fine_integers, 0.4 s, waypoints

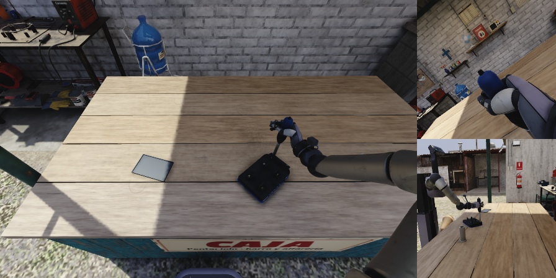R 586 -233 200, 49 87 -4, 87 -50 0, 0, tips 12 40 101, 18 40 104, 4 39 102, -9 35 97. Base. Head 0 50. Camera 127 -2 663, 64 0 -76, 0 -100 0
58579,-23335,19991,-16137,-9394,-15560,0,1200,3964,10113,1781,3954,10376,371,3883,10228,-894,3514,9724,0,0,0,-5,8712

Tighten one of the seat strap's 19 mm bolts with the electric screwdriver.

58425,-23339,20439,-16071,-9165,-15659,0,2293,6255,8815,1477,1436,8666,412,3428,9942,-894,3614,9724,0,13,1,-4,8712
